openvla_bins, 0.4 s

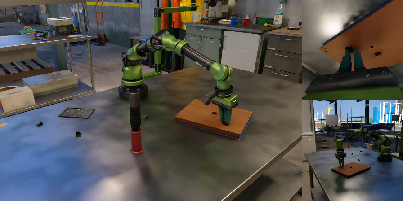R 316 76 1018, 21 82 52, -59 -32 74, 14. Camera 534, -2 -91 -40

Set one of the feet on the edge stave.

128 129 128 128 128 128 0
